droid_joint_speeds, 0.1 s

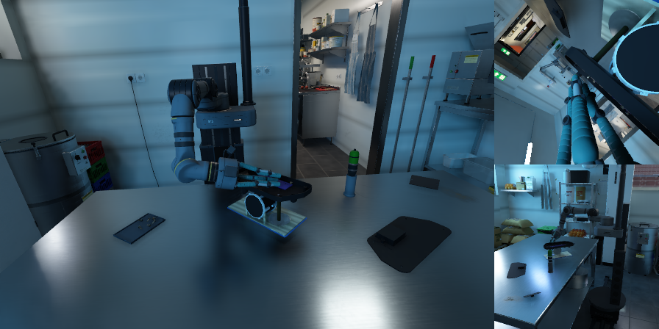R joints 12 -8 80 84 49 94 -103, 577 221 162, -7 97 -24, 1 -24 -97, 18. Torso joints 817. Base. Camera 1294 107 512, -93 3 -37, 5 100 -5

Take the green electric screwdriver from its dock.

[0.01, -0.01, -0.16, 0.14, 0.00, 0.00, 0.02, 0.86, 0.000, 0.000, 0.000, 0.00]
